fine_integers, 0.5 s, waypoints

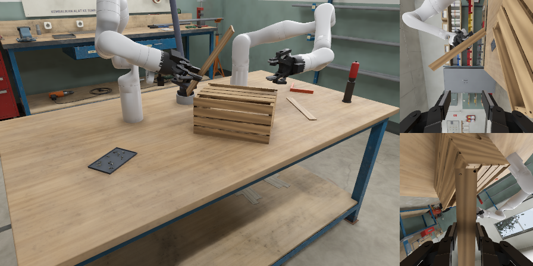R 399 -211 271, 20 90 -38, -80 37 47, 32. L 525 55 274, 0 -100 0, 0 0 -100, 56. Camera 1245 -787 534, -73 52 -44, 58 82 0
39894,-21132,27112,-8658,19902,11785,3249,52481,5522,27389,44,-22213,22177,5569

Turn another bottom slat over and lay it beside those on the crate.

40868,-11333,27842,-3718,21271,17751,2273,52479,5550,27389,45,-22209,22185,5512
